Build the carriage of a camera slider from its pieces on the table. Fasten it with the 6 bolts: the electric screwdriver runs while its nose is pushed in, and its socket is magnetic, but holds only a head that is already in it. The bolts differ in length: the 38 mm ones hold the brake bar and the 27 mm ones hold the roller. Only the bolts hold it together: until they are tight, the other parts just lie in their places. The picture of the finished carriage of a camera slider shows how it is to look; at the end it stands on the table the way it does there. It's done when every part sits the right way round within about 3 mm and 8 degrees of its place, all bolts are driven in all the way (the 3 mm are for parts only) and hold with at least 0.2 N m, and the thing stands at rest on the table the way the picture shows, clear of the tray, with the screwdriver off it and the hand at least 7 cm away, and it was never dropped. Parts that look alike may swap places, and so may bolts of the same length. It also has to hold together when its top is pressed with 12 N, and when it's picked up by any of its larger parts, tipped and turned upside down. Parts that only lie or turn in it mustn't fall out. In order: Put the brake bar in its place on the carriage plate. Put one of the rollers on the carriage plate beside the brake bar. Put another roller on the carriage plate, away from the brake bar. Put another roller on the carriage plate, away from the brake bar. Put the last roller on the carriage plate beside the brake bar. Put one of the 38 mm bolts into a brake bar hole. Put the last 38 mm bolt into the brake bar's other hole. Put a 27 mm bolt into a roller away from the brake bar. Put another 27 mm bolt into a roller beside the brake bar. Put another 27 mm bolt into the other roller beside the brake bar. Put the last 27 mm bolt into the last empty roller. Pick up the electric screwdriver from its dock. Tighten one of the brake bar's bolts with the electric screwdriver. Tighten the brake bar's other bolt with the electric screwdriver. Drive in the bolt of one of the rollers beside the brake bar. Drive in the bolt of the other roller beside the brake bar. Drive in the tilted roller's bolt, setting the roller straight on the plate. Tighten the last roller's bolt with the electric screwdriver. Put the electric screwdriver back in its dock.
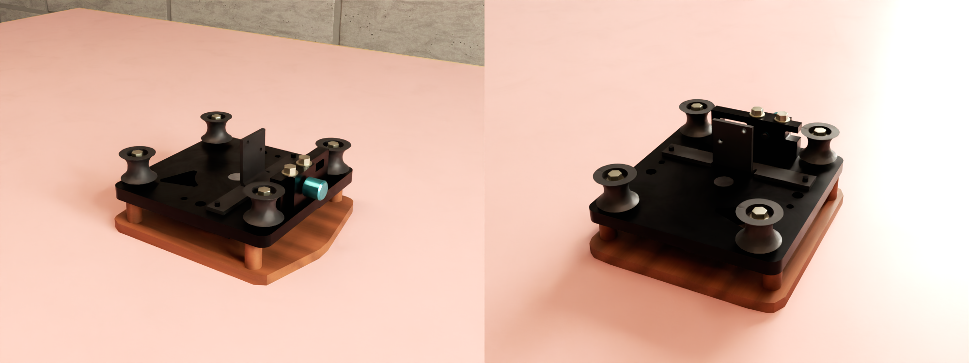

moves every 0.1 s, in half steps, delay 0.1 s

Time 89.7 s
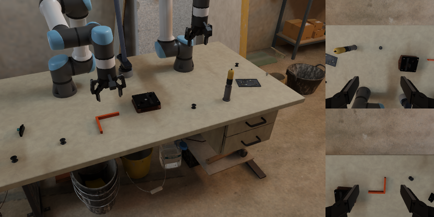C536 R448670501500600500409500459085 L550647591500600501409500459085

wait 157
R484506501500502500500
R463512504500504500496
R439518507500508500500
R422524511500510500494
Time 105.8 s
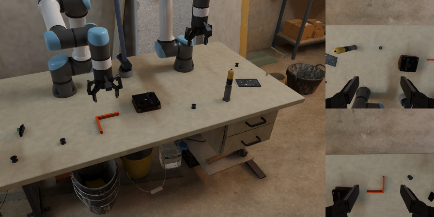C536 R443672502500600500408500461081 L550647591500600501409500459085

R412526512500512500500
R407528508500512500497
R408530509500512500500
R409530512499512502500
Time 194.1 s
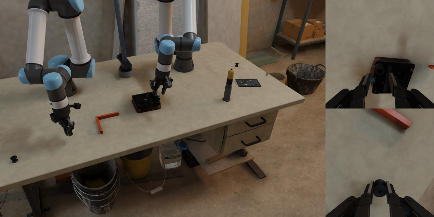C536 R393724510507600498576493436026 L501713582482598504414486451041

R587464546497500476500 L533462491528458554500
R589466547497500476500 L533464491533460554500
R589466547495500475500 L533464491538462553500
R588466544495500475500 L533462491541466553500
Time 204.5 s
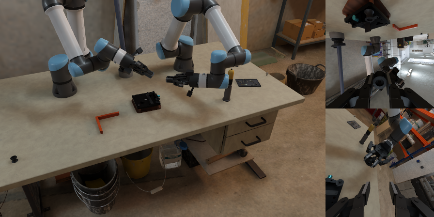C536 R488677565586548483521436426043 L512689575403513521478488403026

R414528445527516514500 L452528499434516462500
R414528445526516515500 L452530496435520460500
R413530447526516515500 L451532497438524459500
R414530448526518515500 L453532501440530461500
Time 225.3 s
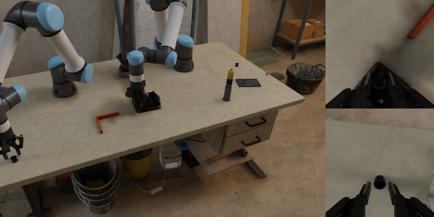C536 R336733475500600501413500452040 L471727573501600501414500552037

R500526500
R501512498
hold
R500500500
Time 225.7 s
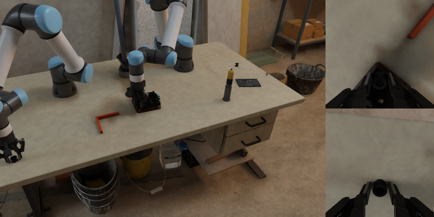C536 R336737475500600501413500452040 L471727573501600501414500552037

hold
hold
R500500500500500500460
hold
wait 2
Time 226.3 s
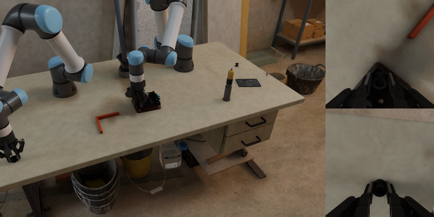C536 R336737475500600501413500451027 L471727573501600501414500552037

hold
R500500500
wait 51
R501492503 L502492501
R501472506500498500500 L503470502
R511454512500490500500 L514450507499500502504
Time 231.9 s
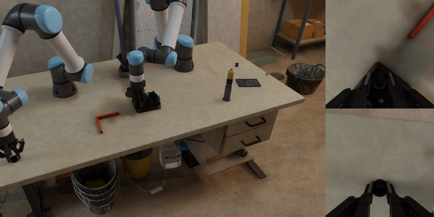C536 R336736475500600501413500451026 L472727573501600501414500552037

R535452534500472500500 L540444520499502502500
R556462556502458501500 L565450536
R566476566502450501500 L579460540501504498500
R571488569500446500500 L584470544501504498500
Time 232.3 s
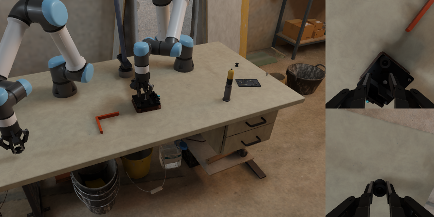C536 R343727482500600500423500436026 L480715578500600500415500552041

R575494571500444500500 L587476546501504498500
R574494573502444501500 L589480547501504498500
R574494573503444499500 L592482547503504499503
R573494570501444498500 L592480547503504499500
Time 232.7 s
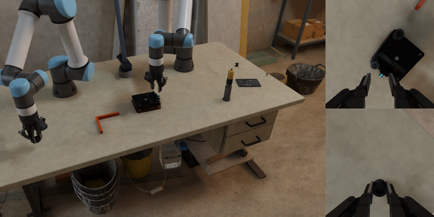C536 R359725498499600500457499410026 L499710588500600500417500555041

R573494570501446498500 L592478547501504498497
R574494569500446500500 L591480548501504498497
R574494569500444500500 L591482548501504498500
R576494572503444499500 L592482549501504498500
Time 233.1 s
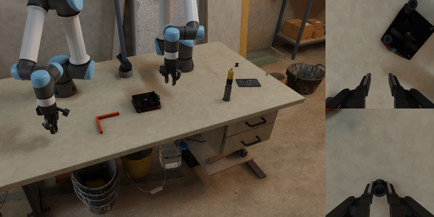C536 R377724515499600499503499400026 L521705600499600500419499558040

R576492572503444499500 L591478548
R573492570501444498500 L589476547501504498500
R574492569501444498500 L588478549502504497505
R574492569501446498500 L587482550502504497500
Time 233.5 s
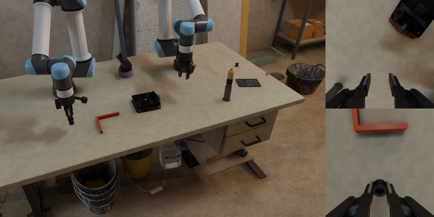C536 R394722531499600499545500411026 L540700610499600500420499560046

R573494570501446498500 L588484552501504498500
R571494569501444498500 L589486554501504498500
R574492569501444498500 L588488556501504498500
R576492570501446498500 L584492558501504498500
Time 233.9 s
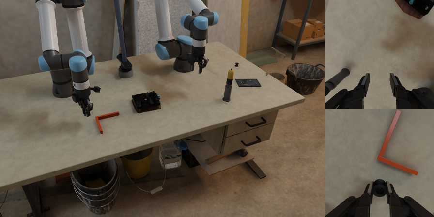C536 R408721545499600499574500433026 L557697620499600500422499562045

R576494570501444498500 L582498564501504498503
R574496569501444498500 L581504569502504497500
R573494567501446498500 L576508572504504498500
R576492570501444498500 L575512574503504499496
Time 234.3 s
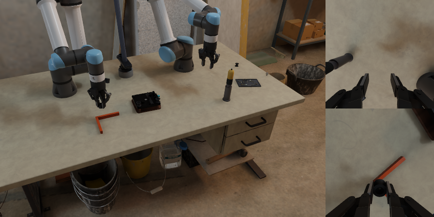C536 R424719560499600499595500470026 L575697634499600500424500565048

R575492571503444499500 L571516576501504498500
R575494571503446499500 L567520578
R576496572501446498500 L565524582501504498500
R577496571501444498500 L563526581
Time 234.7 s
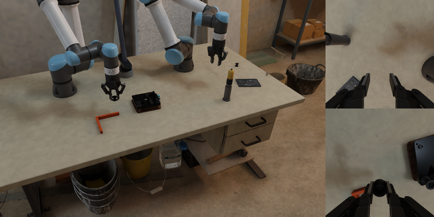C536 R441718576499600499599501512026 L590700651499600500426499567044

R576496570501444498500 L561526581503504499500
R573500567501448498500 L559526583503504499500
R564512562502452497500 L561526584501504498500
R549526546504462498500 L559528583501504498500
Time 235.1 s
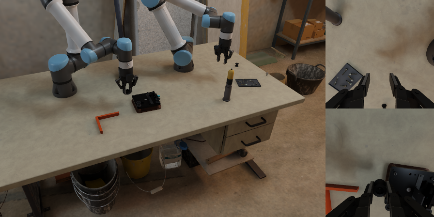C536 R457717591499600498586501552026 L603706668498600499428499569044

R526534523503482499500 L561528581
R509532504501496498500 L561528581502504497500
L559528580
R501504498 L561528581503504499500
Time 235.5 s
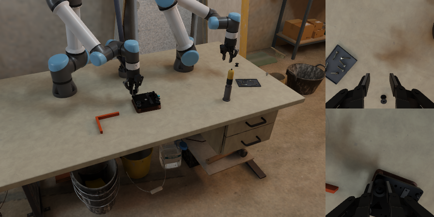C536 R463724598500600500575500566026 L617713688499600499430500572044

R500500500 L562528579503504499500
L563526578501504498500
L563526578501504498500
L560530578
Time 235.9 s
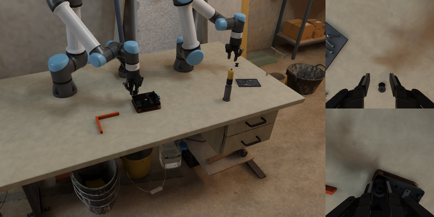C536 R463724598501600500575500566026 L629718703498600499432500573044

L556536573501502498500
L544540560502504497500
L525540534
L508532513501500498500
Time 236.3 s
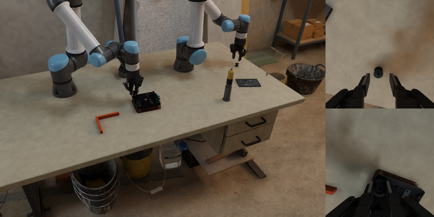C536 R463724598501600500575500566026 L640725718498600499434500575044

L503518502
hold
hold
hold
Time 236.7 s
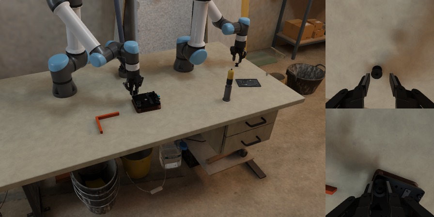C536 R463724598500600500575500566026 L641730719499600499434500575044

L500500500
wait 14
R499502497
R499504494
R498506496
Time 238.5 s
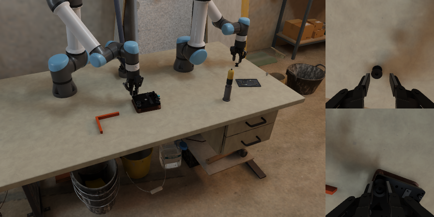C536 R463724597500600500575500566026 L641730719499600499434500575044

R497506498
hold
hold
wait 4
R503502502
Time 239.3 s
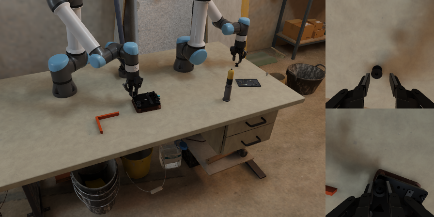C536 R463725597501600500575500566026 L641730719499600499434500575044

R505506503
R504508501
R501508498
R503506499
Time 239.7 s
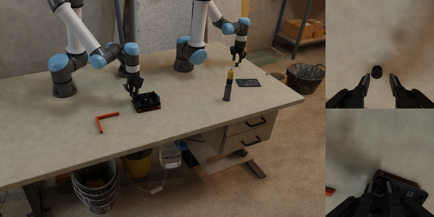C536 R463726597500600500575500566027 L641730719499600499434500575044

hold
R502506501
hold
R501506503
hold
R499506502
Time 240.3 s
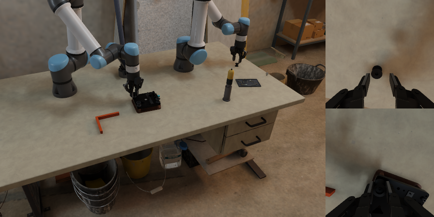C536 R463727597500600499575500566027 L641730719499600499434500575044

hold
R498508499
hold
hold
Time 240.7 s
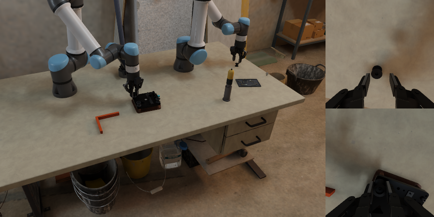C536 R463727597501600500575500566026 L641730719499600499434500575044

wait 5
R498506499499500502514
R498504499499500502511
hold
R500498500
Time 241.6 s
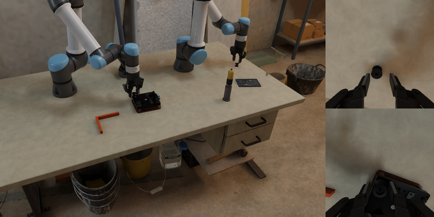C536 R463727597500600499575500566040 L641730719499600499434500575044

hold
hold
hold
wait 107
L504506498500500500496
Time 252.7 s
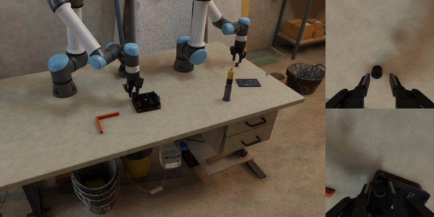C536 R463727597500600499575500566038 L641730719499600499434500575044

L509520494
L509530494
L503534495
L501524498
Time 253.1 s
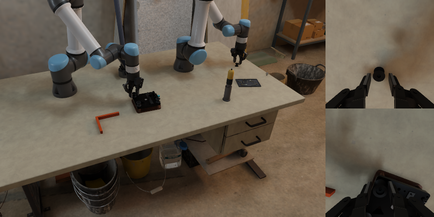C536 R463727597500600499575500566038 L643733719499600499434500575040

L500512500
hold
hold
hold
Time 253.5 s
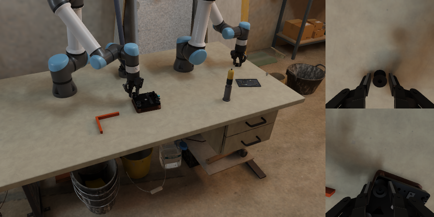C536 R463727597500600499575500566038 L643737718499600499434500575040

hold
L500500500500500500460
hold
hold
hold
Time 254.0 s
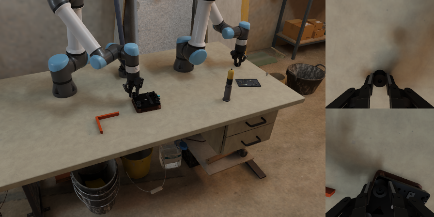C536 R463727597500600499575500566038 L643737718499600499434500575026

hold
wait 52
R500496500 L500498500
R500478500 L499478497
R506456499499504497500 L494456491
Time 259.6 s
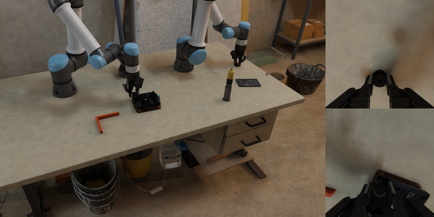C536 R463726597500600499575500566038 L643736718499600499434500575026

R517434493499518487500 L475446473
R529424486499534477504 L455448449
R540426484501548467500 L441454435
R549436483503556461500 L435466428
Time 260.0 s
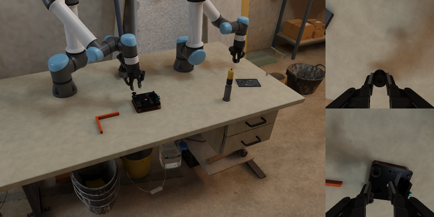C536 R468712595513599497586490551042 L636725710500600500434500575026

R548442480507558459500 L435474426
R548446480511556456500 L436474424499500504500
R548448480515556454500 L434474423501500506500
R548450480520554453500 L434474423500500507500
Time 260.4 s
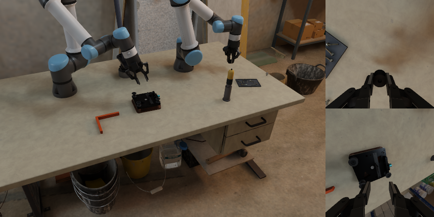C536 R479699591540591491591460509042 L622718694499600501434499575026

R548450480525550454500 L434472423499500512500
R549450478527548451500 L433470424500500514500
R551450479530546450500 L432470426501500516500
R553448480534542451505 L432470426502500518500
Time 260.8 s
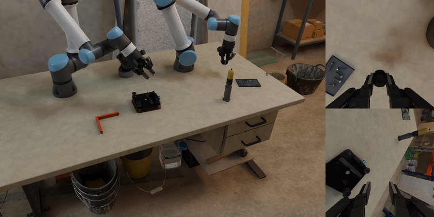C536 R489687586566574487568434467042 L607712678492600502434493575026

R551446479537538450500 L432470423502500521500
R549450478540534450496 L432472423501500523500
R545454480539528451500 L433474422501500523500
R540458484535522456500 L432476419503500524500
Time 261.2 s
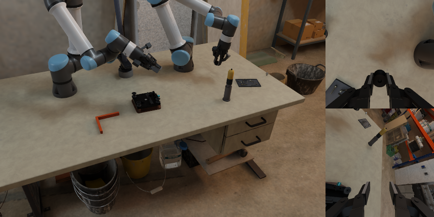C536 R501674581586549483524433430044 L590705659477597505436481575026

R532468488528516466500 L433474422503500524500
R524480490522510476500 L433472424502500526500
R511492495509504487500 L432472426502500526500
R504498498 L430472425503498527500
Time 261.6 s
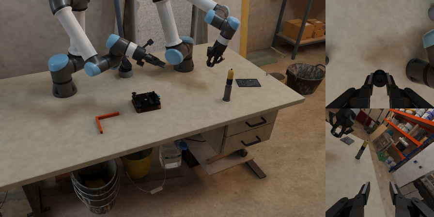C536 R506669579592536482506442419044 L575699643462592509441468574026

R502500501501500498500 L433472424503498527500
L435474426503500527500
L433474424503500531500
L432472423505498535500
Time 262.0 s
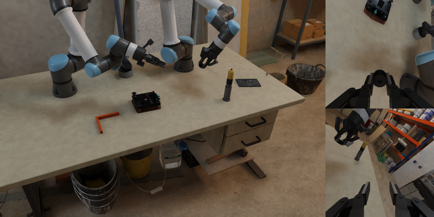C536 R506669579592535482506442419044 L562693629448584512447457573026

L429472424506498541500
L428474421507498546500
L428474421508498552500
L429472419510498556500
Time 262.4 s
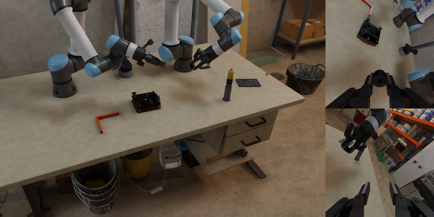C536 R506669579592535482506442419044 L547687612426565516462439570026

L433470422509498560500
L435470421512498567500
L435468421514498571500
L434468420515498574500
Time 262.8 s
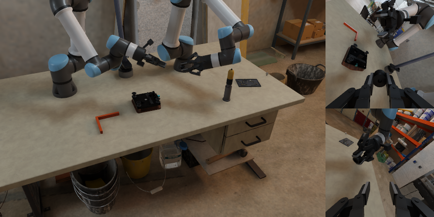C536 R506669579592535482506442419044 L532680596406526519492423564026

L439472423513498572500
L446476431513498570500
L460484445511498554500
L475494463508498537500
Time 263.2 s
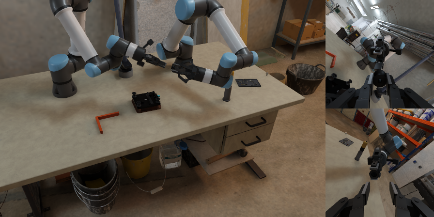C536 R506669579592535482506442419044 L519673581404478519529423557026

L486500481505498521500
L496502492503498509500
hold
hold
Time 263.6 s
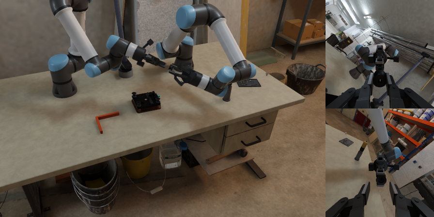C536 R506669579592535482506442419044 L516672577408466517538425555026

hold
R500500500
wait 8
R508502496
R520506492
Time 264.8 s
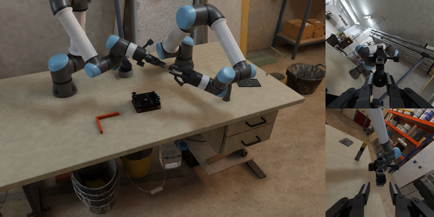C536 R506669579592535482506442419044 L517672577408466517538425555026

R530510492
R533512491
R530510492
R525508493
